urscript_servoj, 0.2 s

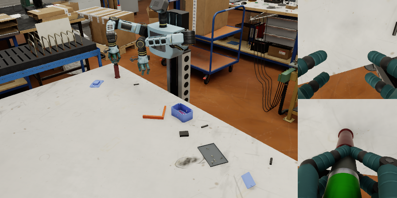R joints 114 42 -106 106 -72 87 -40, 443 -151 143, -4 -1 -100, 18 -98 0, 0, tips 22 -2 125, 19 8 128, -19 5 127, -19 -13 130. L joints 134 54 -125 112 -67 84 -62, 432 235 166, 0 0 -100, -35 -94 0, 54, tips 19 35 117, 19 -35 118, -19 -35 117, -19 35 117. Torso joints 569. Base. Camera 1366 1607 929, -49 -71 -51, -80 60 -6
servoj([1.9838, 0.7370, -1.8524, 1.8491, -1.2566, 1.5216, -0.6930]) # right
rq_move(255) # right
set_thumb([0.022, -0.002, 0.125]) # right
set_index([0.019, 0.008, 0.128]) # right
set_middle([-0.019, 0.005, 0.127]) # right
set_ring([-0.019, -0.013, 0.130]) # right
servoj([2.3317, 0.9500, -2.1778, 1.9537, -1.1704, 1.4666, -1.0742]) # left
rq_move(132) # left
set_thumb([0.019, 0.035, 0.117]) # left
set_index([0.019, -0.035, 0.118]) # left
set_middle([-0.019, -0.035, 0.117]) # left
set_ring([-0.019, 0.035, 0.117]) # left
set_torso([0.569])
set_base([0.000, 0.000, 0.0000])

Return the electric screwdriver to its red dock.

servoj([1.9832, 0.7361, -1.8518, 1.8465, -1.2584, 1.5197, -0.6945]) # right
set_thumb([0.020, -0.018, 0.130]) # right
set_index([0.019, 0.014, 0.129]) # right
set_middle([-0.019, 0.015, 0.129]) # right
set_ring([-0.019, -0.014, 0.129]) # right
servoj([2.3307, 0.9497, -2.1781, 1.9526, -1.1704, 1.4662, -1.0752]) # left
set_index([0.019, -0.035, 0.117]) # left
